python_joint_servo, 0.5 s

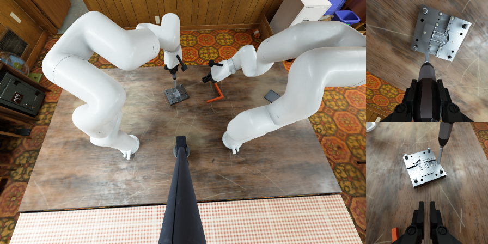R joints 12 -3 -13 144 61 60 47, 431 -182 150, 0 77 -64, 100 0 0, 8. L joints -82 -23 112 110 21 62 -118, 477 25 198, 5 2 -100, -64 77 -1, 29. Camera -104 -3 782, 36 -2 -93, -5 -100 0
right.servo_j([0.210, -0.057, -0.231, 2.507, 1.059, 1.053, 0.820])
right.gripper.move(0.008)
left.servo_j([-1.428, -0.393, 1.948, 1.919, 0.369, 1.074, -2.067])
left.gripper.move(0.029)

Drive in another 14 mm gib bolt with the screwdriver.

right.gripper.move(0.009)
left.servo_j([-1.425, -0.398, 1.951, 1.936, 0.372, 1.054, -2.069])
left.gripper.move(0.000)
